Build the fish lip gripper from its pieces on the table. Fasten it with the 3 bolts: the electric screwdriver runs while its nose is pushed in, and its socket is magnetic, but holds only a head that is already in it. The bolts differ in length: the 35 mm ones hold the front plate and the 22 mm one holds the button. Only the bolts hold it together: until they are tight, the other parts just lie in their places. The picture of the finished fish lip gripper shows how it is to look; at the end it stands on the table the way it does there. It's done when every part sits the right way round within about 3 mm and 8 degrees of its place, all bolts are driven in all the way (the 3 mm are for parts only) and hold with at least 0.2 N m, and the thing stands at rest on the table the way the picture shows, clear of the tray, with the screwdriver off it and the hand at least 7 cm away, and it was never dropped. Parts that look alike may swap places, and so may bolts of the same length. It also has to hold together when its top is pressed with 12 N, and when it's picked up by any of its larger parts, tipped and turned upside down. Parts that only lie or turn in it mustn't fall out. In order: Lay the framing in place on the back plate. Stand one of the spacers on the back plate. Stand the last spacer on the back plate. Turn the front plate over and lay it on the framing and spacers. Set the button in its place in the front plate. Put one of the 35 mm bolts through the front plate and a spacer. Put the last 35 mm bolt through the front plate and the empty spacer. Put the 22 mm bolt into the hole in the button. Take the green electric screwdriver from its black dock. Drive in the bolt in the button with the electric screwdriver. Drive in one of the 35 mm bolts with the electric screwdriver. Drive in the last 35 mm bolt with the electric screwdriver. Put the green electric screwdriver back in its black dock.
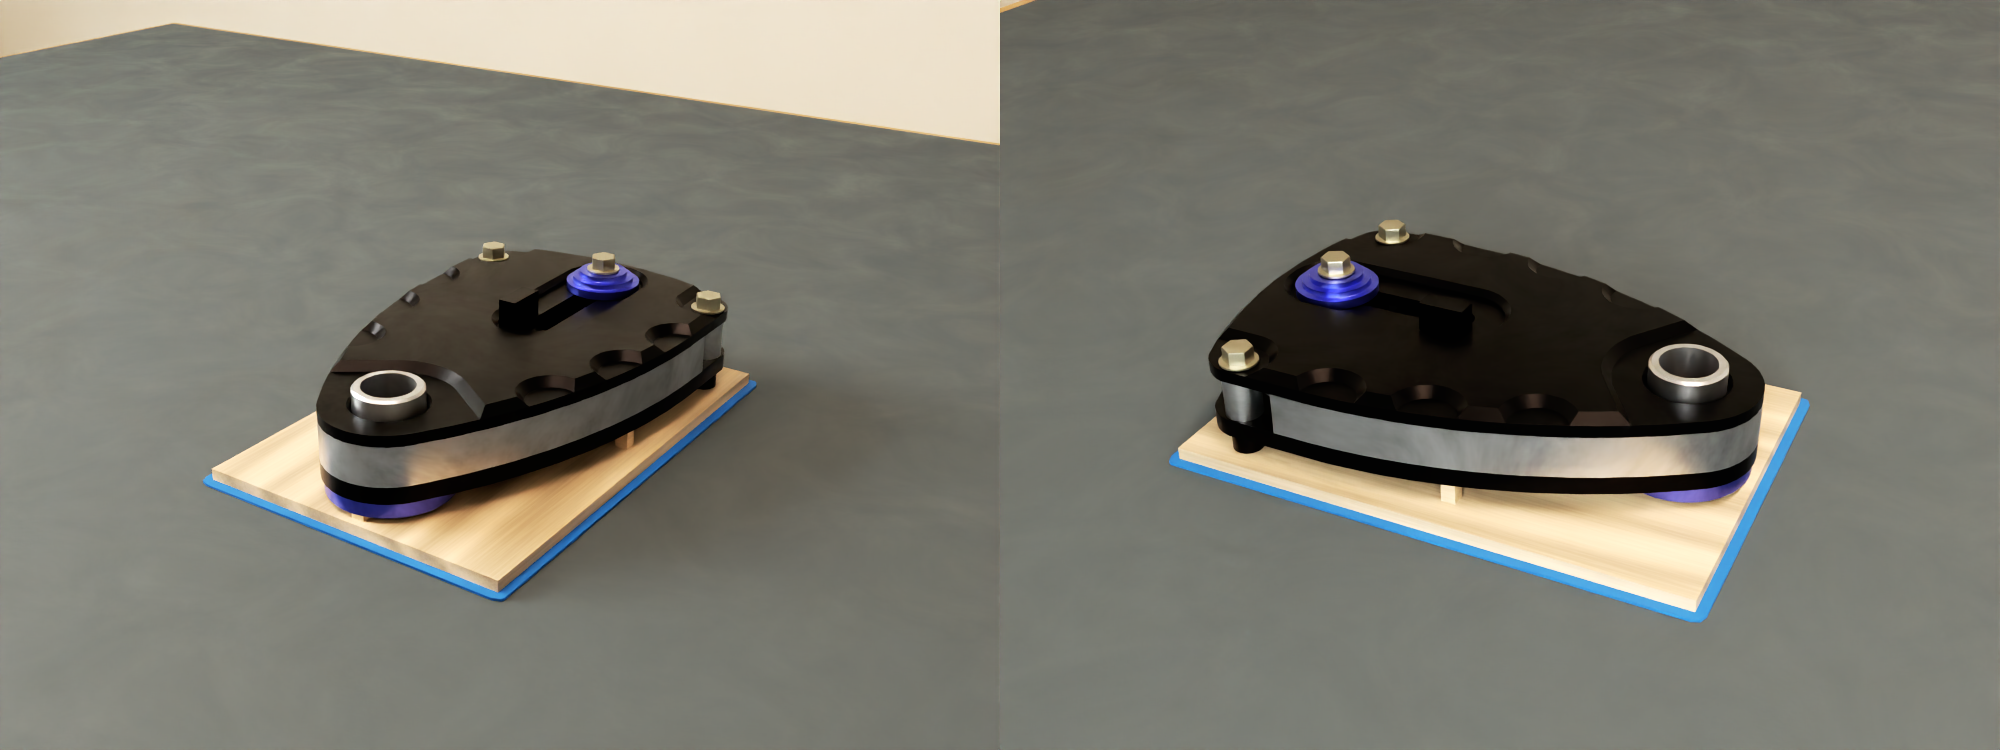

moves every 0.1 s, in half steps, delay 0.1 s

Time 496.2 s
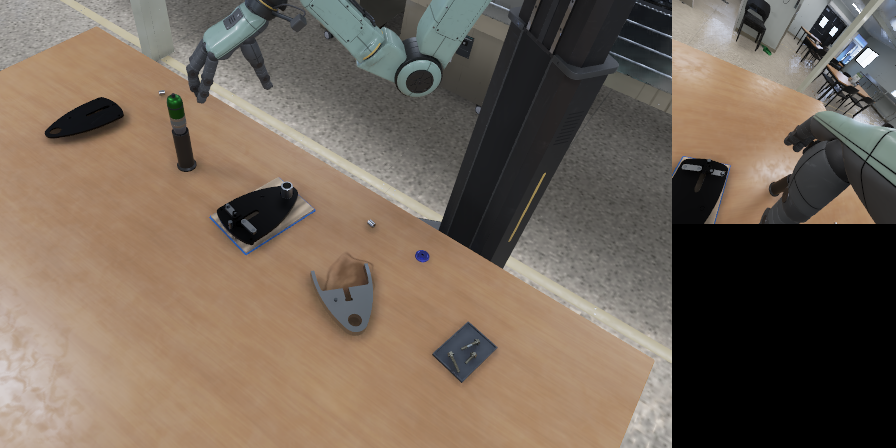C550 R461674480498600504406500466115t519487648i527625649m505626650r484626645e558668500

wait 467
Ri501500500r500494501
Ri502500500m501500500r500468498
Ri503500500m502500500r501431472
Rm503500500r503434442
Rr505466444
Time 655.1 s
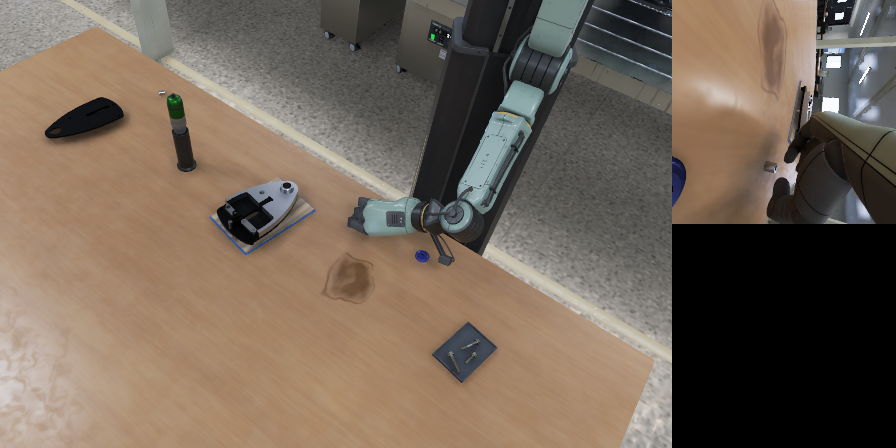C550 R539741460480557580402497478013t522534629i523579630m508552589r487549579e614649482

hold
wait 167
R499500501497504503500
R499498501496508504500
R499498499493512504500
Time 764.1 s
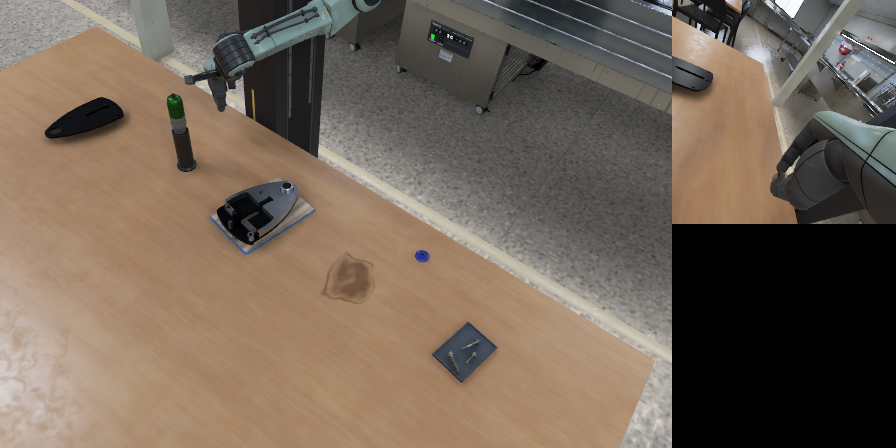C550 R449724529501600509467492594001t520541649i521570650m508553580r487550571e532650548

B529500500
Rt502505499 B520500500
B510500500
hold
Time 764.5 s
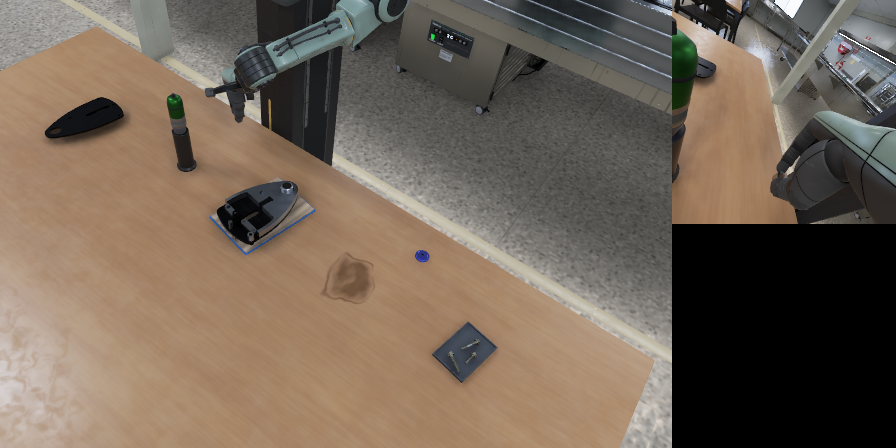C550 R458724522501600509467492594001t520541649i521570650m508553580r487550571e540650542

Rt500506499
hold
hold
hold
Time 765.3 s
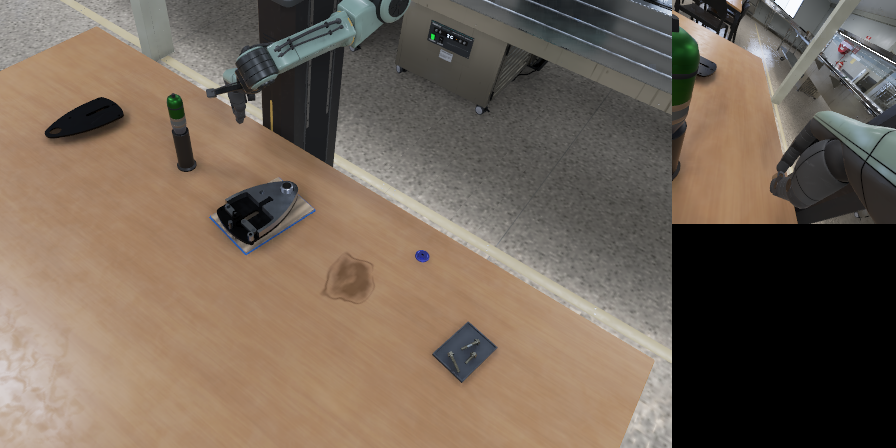C550 R457724523501600508467492594001t520541649i521570650m508553580r487550571e540650542

hold
R500504500
R500518500e500518500
R500534500t500505498e500538500
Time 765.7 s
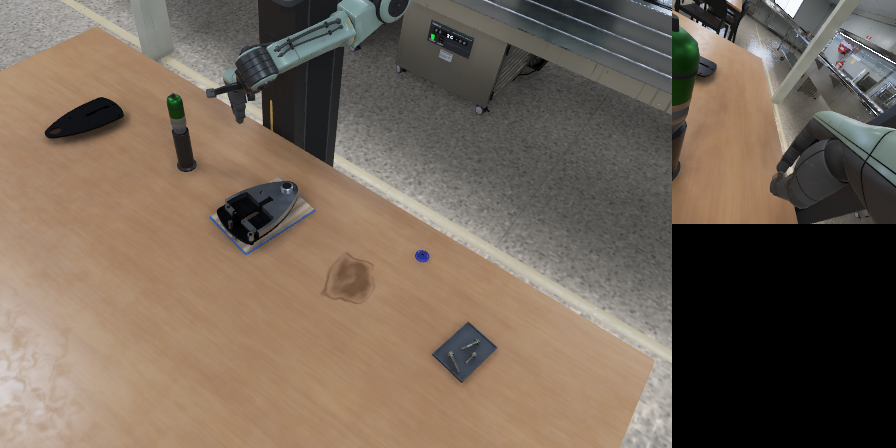C550 R457725522501600508467492594001t520541649i521570650m508553580r487550571e539652542

R500544500e501548501
R500544500e500548500
R500538500e500540500
R500524500
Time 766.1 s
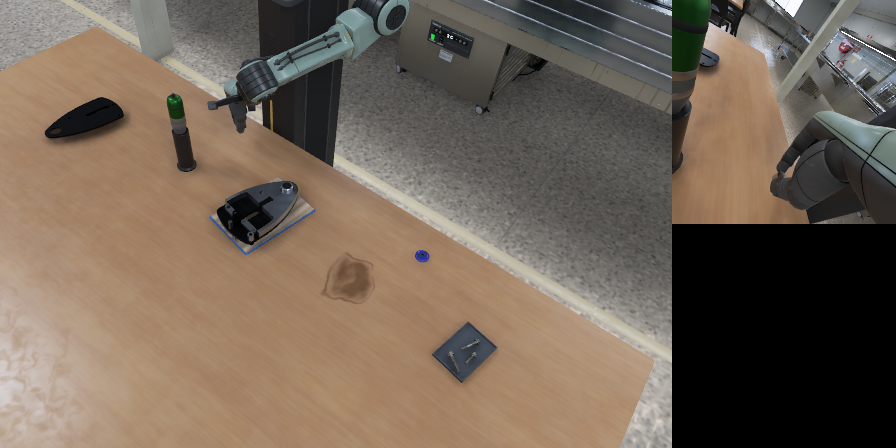C550 R457735522501600508467492594001t520541648i521570650m508553580r487550571e540662542

hold
R500502500
hold
hold
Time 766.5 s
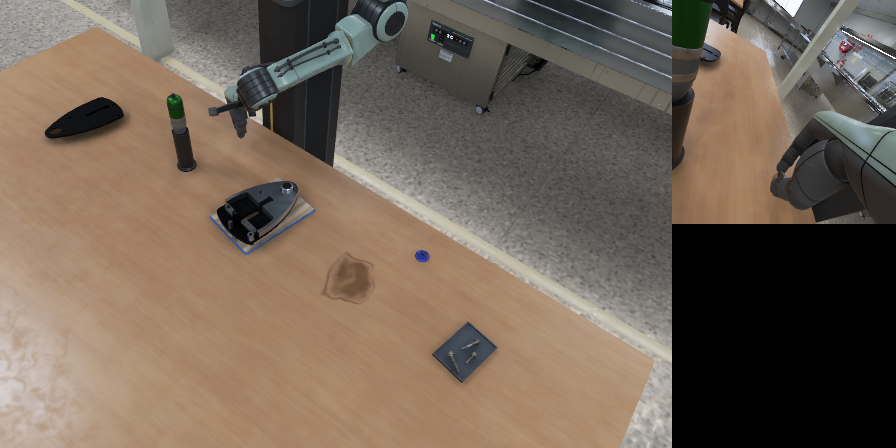C550 R457737523501600508467492594001t520541648i521570650m508553580r487550571e539662542

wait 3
R500500497
R500496489
R499492473
R498486452500502500500
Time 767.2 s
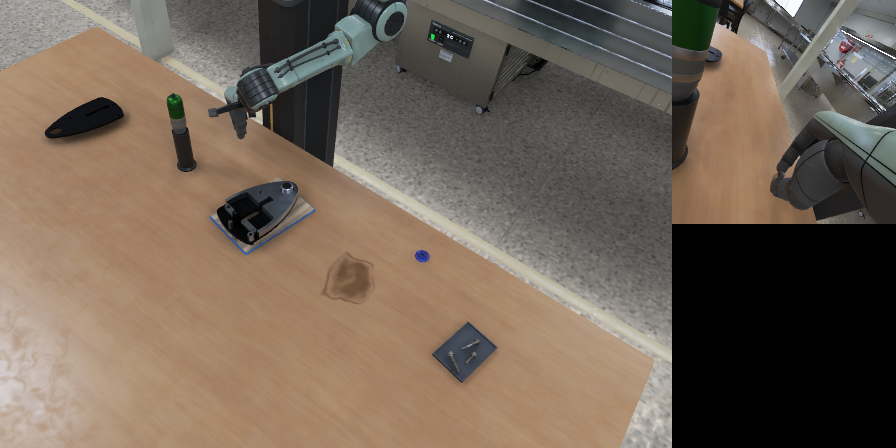C550 R458736520501600509467492594001t520541648i521570650m508553580r487550571e538662541

R495482432
R494480419499502499500
R495482412
R495486409500502497500
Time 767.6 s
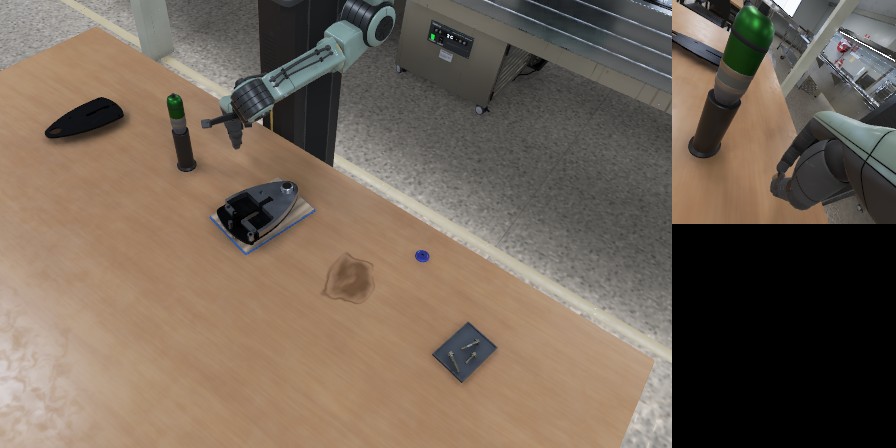C550 R457732505501600508468492594001t520541648i521570650m508553580r487550571e532662536

R495488409500504497500
R495490409
R497494408499502499500e461492435
R495498409499502499500
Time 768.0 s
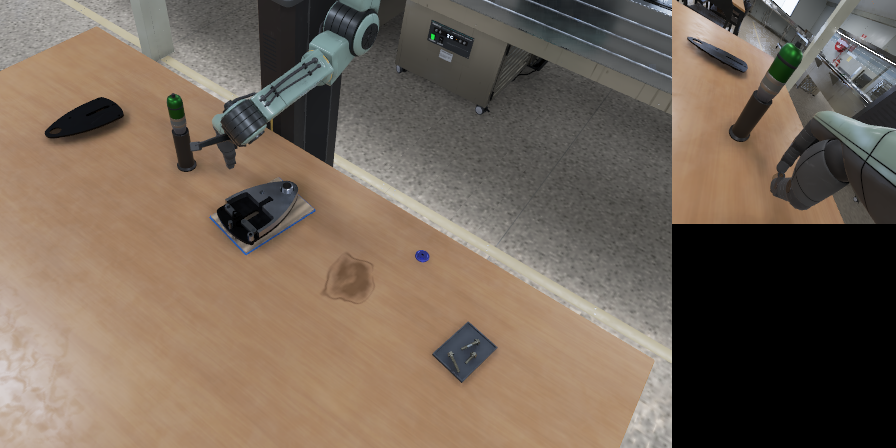C550 R456730483502600509470492595001t520541648i521570650m508553580r487550571e520660518

R495500412499502499500
R495504415499502499500
R495510424499502499500
R496516442
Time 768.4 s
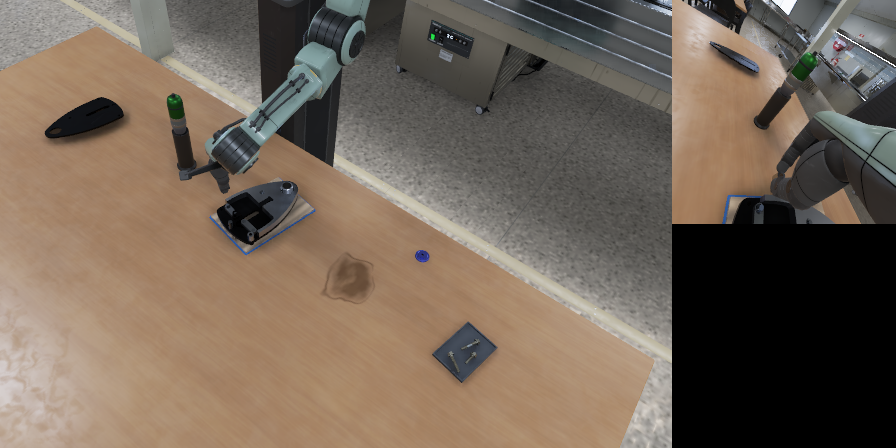C550 R455731464502600509472492596001t520541648i521570650m508553580r487550571e512654501

R498518460497502500500
R500516480
R499510493
R500504500
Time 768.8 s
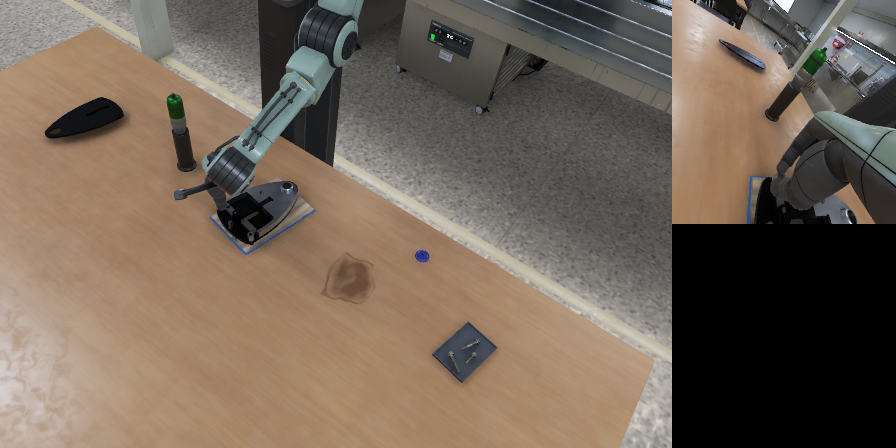C550 R455734459502600509473492596001t520541648i521570650m508553580r487550571e509650495

hold
hold
hold
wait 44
R500502500
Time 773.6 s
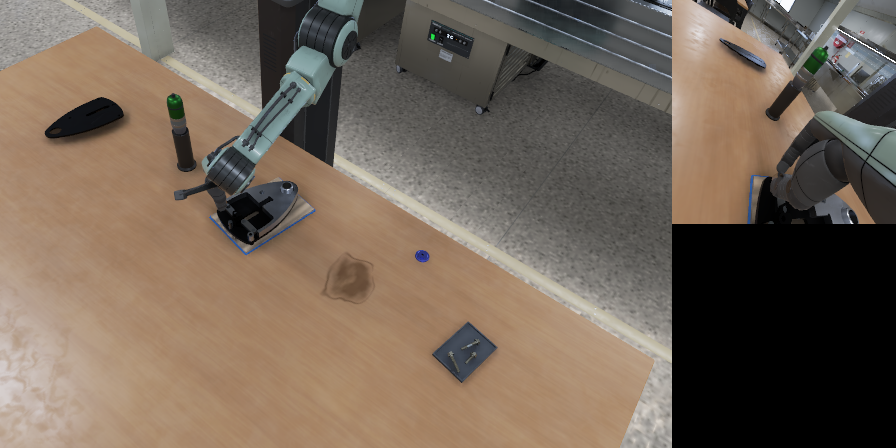C550 R454734459502600508473493596001t520541648i521570650m508553580r487550571e509650495

R499502501
R499504504499500499500
R499506504
R499508504499500499500
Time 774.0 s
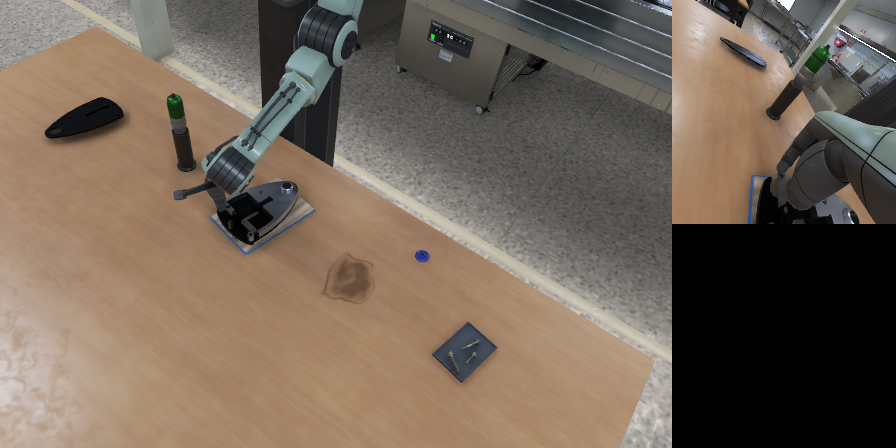C550 R454735459503600508473493596001t520541648i521570650m508553580r487550571e509650496

R499510504
R500512503
R500510500
R500508500
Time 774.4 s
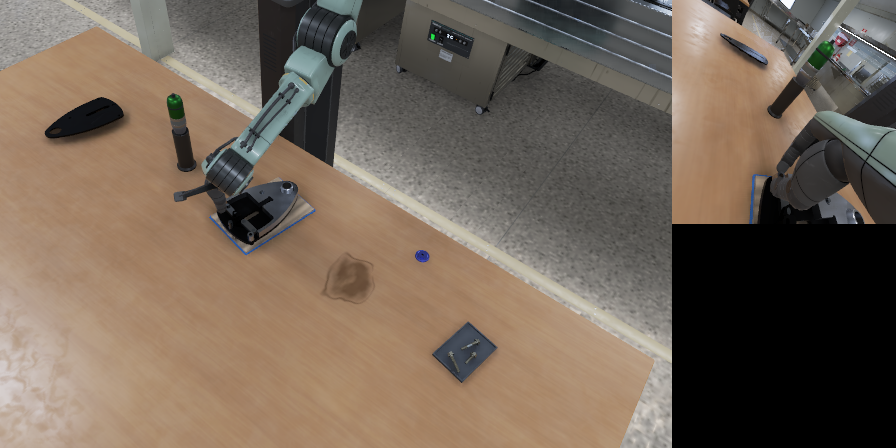C550 R454738460503600507472494596001t520541648i521570650m508553580r487550571e509650495

R501506501
R501504501
R500504500
hold
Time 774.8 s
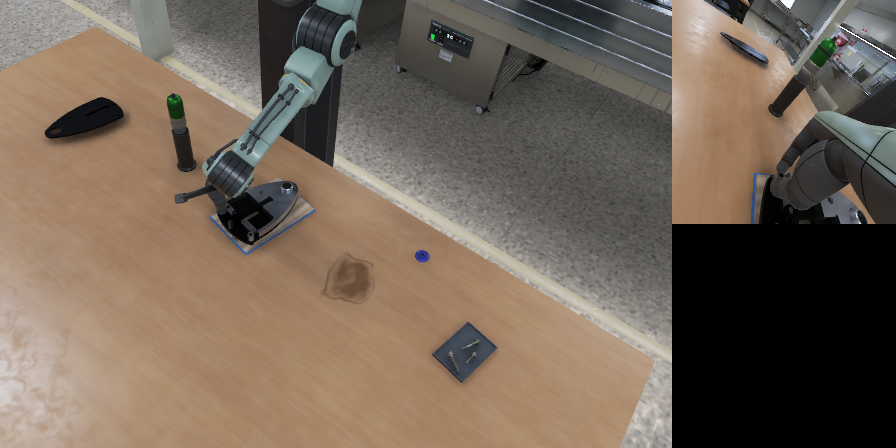C550 R454739460503600507472494596001t520541648i521570650m508553580r487550571e508650495

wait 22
Rt501504499
hold
hold
hold
hold
hold
hold
hold
hold
hold
hold
hold
hold
Ri501494498
hold
hold
hold
R501502499
Rt501505499
hold
hold
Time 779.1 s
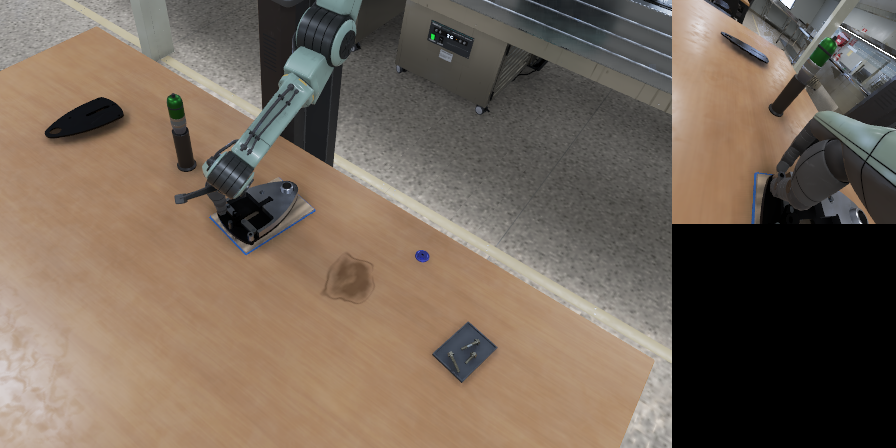C550 R454739460503600507473494596001t520541649i522569650m508553580r487550571e508650495

hold
hold
hold
R500500500
hold
hold
hold
Ri501495499
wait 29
Rt500502499i500498499
Rt500499500i500501500
hold
Ri500501500
Rt500499500i500501500
Rt500498500i500502500
Rt500495500i499505500m500500501r500500501
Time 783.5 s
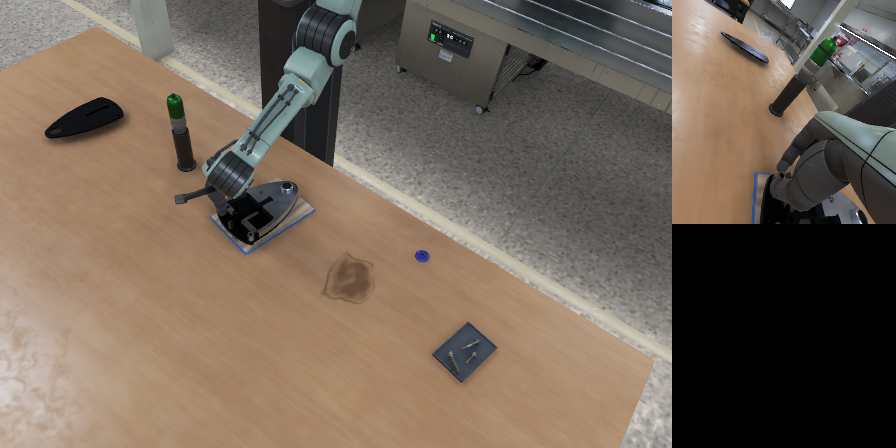C550 R454739460503600507472494596004t520539649i522572650m508553580r487550571e508650495

Rt500496500m500499504r500499504
Rt500499500m500498505r500499506
Rm500498505r500499506
R500498500m500499504
